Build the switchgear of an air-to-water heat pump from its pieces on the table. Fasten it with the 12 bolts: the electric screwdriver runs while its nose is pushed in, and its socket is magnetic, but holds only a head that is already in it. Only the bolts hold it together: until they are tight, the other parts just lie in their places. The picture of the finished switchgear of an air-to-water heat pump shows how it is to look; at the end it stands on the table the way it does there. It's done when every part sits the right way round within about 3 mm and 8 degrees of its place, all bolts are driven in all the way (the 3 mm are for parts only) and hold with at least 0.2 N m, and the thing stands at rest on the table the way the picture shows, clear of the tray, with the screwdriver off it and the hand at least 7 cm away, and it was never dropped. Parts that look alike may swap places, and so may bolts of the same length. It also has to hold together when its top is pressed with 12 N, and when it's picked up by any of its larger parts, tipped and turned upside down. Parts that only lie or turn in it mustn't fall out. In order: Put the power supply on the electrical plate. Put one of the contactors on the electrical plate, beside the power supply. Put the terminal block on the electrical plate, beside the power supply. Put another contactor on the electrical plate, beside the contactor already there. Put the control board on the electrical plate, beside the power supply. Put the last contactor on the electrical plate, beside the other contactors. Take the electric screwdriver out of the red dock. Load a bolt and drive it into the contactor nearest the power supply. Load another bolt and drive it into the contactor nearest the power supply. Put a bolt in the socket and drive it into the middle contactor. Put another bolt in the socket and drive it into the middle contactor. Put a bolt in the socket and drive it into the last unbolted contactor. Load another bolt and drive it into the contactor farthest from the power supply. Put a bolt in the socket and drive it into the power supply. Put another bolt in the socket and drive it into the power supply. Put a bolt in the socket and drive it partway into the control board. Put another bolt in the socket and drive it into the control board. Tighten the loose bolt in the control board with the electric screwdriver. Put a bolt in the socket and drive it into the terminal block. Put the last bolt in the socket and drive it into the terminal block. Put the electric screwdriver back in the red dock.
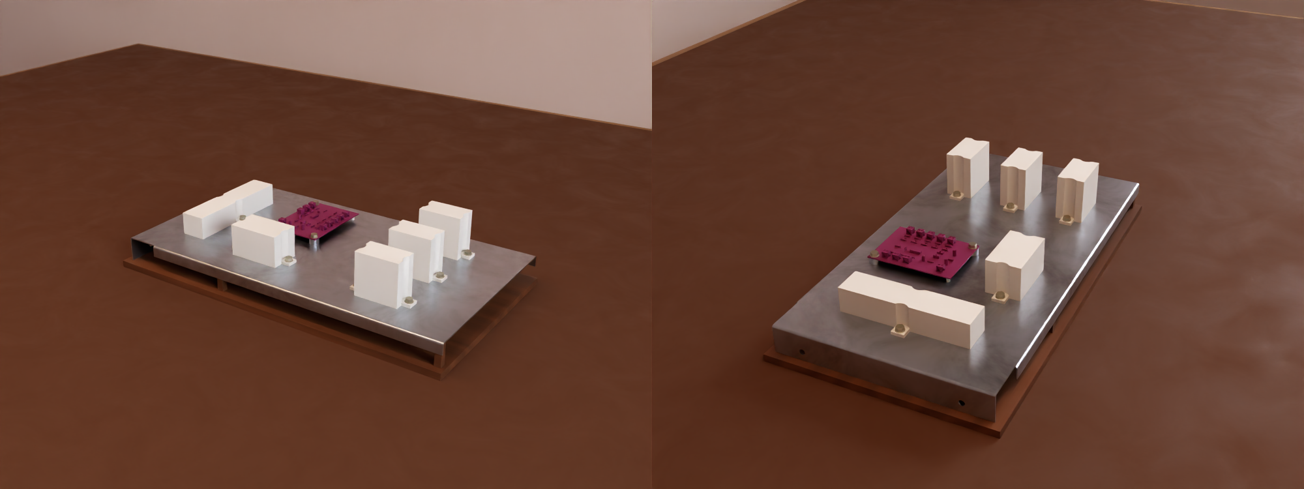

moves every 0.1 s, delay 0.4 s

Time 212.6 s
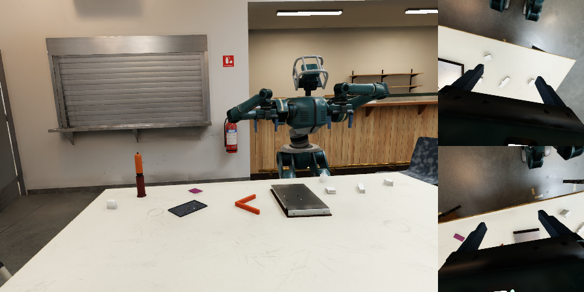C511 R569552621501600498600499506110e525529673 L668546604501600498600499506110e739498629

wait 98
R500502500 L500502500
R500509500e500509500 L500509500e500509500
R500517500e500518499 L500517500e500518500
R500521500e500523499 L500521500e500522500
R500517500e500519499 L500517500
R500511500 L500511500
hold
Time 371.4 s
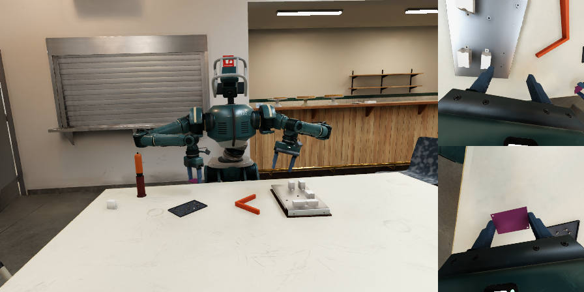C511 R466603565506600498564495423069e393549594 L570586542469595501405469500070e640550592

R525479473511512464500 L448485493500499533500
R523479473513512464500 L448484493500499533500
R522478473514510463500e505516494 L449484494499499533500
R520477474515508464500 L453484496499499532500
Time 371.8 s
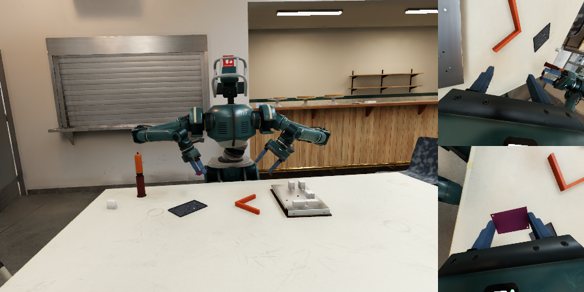C511 R477591556549587502542479412069e390545600 L547581539429570499430429499070e637558592

R520477475515506465500 L459487497500499526500
R519478477515504468500 L467492497500500518500
R518484483511502476500 L473496498500500510500
R518491490506501486500 L478498499500500505500
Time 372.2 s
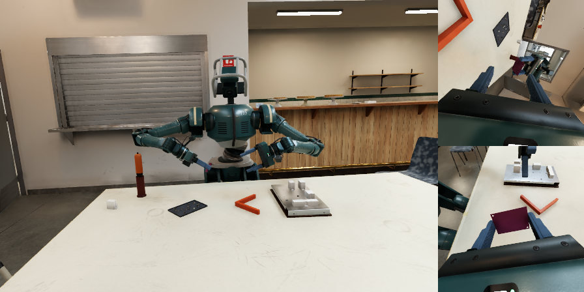C511 R487581545586551504515481403069e391550600 L525576536404529498471404499070e627574591

R513496496503500494500 L486499500
R506498499
hold
R500500501
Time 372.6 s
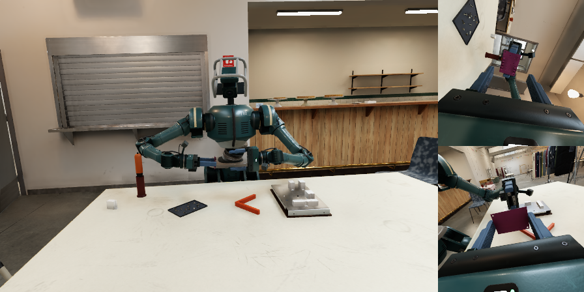C511 R495573535600508504504498400069e397562594 L510572534400501497499400499070e614587591

hold
hold
hold
hold
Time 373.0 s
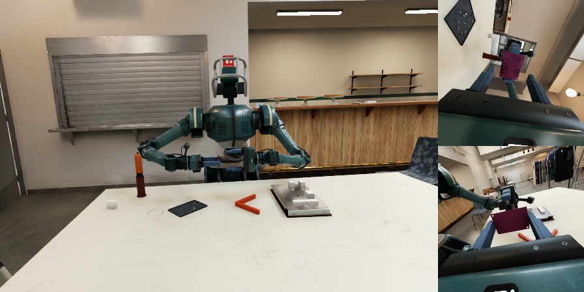C511 R498571534600503504504501400069e400565592 L507572534400500498500400499070e611588589

R500500500500500499500
hold
hold
hold
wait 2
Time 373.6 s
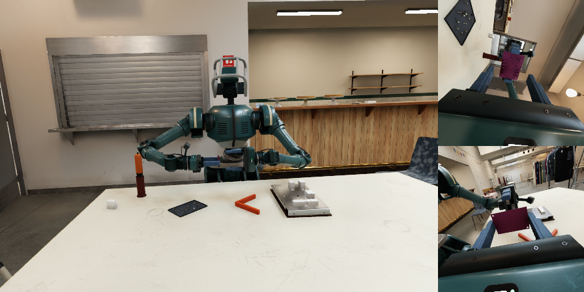C511 R498571534600502504504500400069e400565592 L507572534400500498500400499070e611587590

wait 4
L498500499500499501500
L492500498
L486501497499499500500
L483500497499499500500
L484500498
L488500499
L492500499
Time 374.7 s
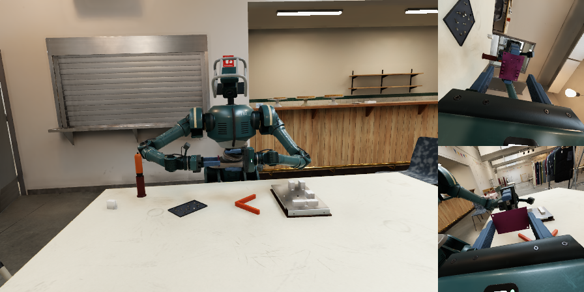C511 R498571534600502504504500400069e400565592 L505572534400499497501400499070e610588589

hold
hold
L500501501500500500475
hold
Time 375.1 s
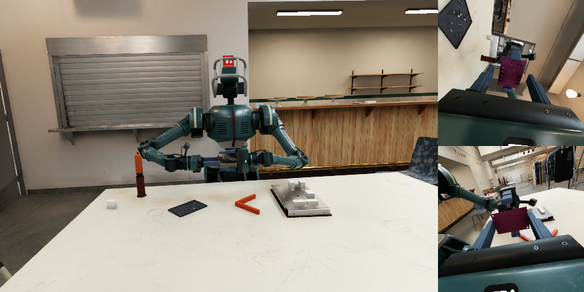C511 R498571534600502504504501400069e400565592 L499572533400499496501400500070e606588586

hold
hold
R500500500
hold
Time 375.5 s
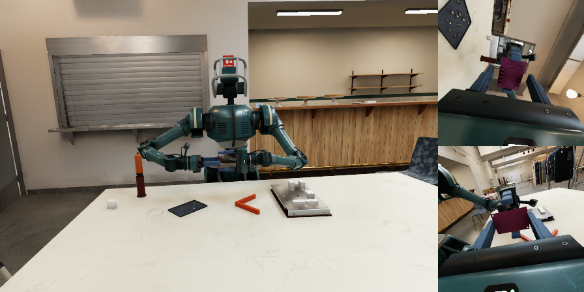C511 R498571534600502504504500400069e400565592 L498572533400499496501400500068e606588586

hold
L500500500500500500495
hold
hold
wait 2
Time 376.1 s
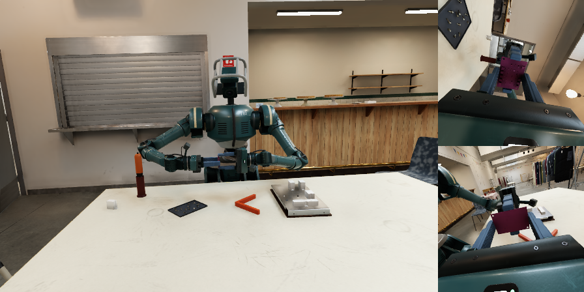C511 R498571534600502504504500400069e400565592 L498572533400499496501400500049e606588586

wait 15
R500500500500500500515
hold
hold
hold
hold
hold
R497500500 L503500500
R488500500 L510500500501500499500
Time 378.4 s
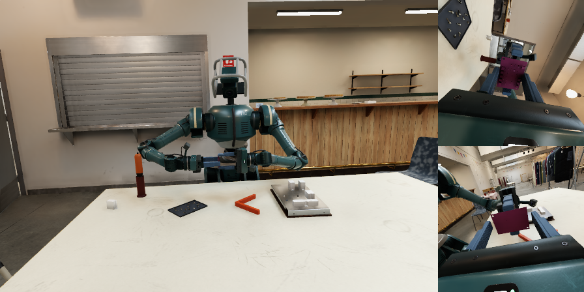C511 R498571534600502504504500400084e400565592 L498572533400499496501400500049e606588586

R478500500500500503500 L517501499503500497500
R472501502499500509500 L522504497507500494500
R474502505499500518500 L526508494512499489500
R485505510499500528500 L532512491518497482500
R495506514499499534500 L537514488523496478500
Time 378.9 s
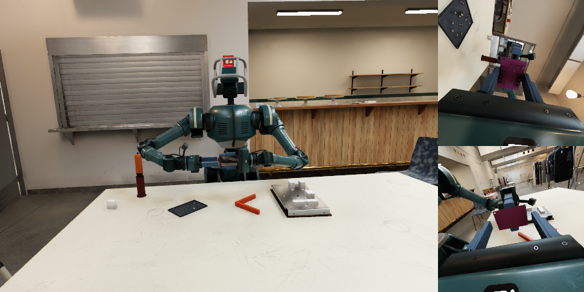C511 R495572534600502504504500400084e399565593 L501572533400500496500400499049e607588587

R500507515498499536500 L542515487525493476500
R501506515498500537500 L543516487526491475500
R502505514498500537500 L544515488525488474500
R501505513498500537500 L543514488523486474500
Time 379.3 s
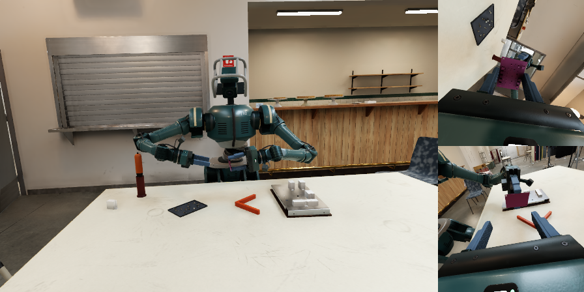C511 R486573537594533504504500400084e393555597 L513576531402520495481404478049e617579585

R500505513499501537500e520484463 L544514488521484474500
R499503513498501537500 L544514488520482474500
R499502513498500536500 L546513488519480474500
R499501512499500531500 L545513489516479474500
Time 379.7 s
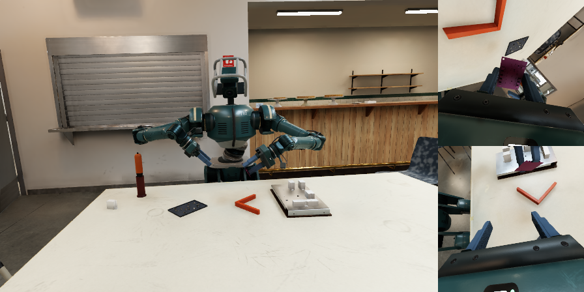C511 R487576543564576503506499400084e394546592 L531582526417555496457431442049e627561582

R499500509499500524500 L546512488514478474500
R499499506499500515500 L546512488511477474500
R499500503500500507500 L546512488509476474500
R500500501500500502500 L541514489507478476500
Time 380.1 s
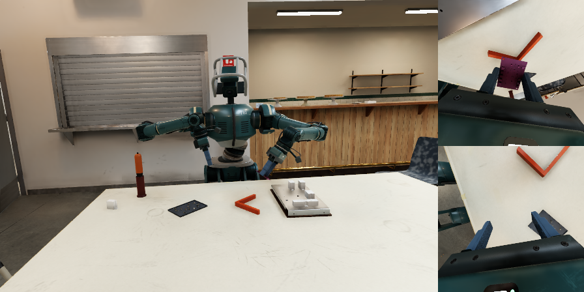C511 R486577549517599500506499400084e404539575 L550587521444583497458469415049e629548579

L533518491504482481500
L523523493502488487500
L513525496501493492500
L505525498500497496500
